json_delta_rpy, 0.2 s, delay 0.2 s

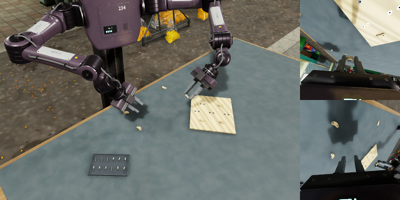R 502 -50 97, 0 61 -79, -39 73 56, 26. L 545 182 115, 0 -71 -70, 97 15 -16, 26. Base. Camera 1227 -329 772, -70 33 -64, 43 90 -1

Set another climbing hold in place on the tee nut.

{"right": {"position": {"x": 11.0, "y": -3.8, "z": -11.0}, "rotation": {"roll": -10.7, "pitch": 0.1, "yaw": -1.3}}, "left": {"position": {"x": 18.2, "y": 31.1, "z": -8.1}, "rotation": {"roll": 9.0, "pitch": 3.8, "yaw": 7.4}, "grip": 0.21}}
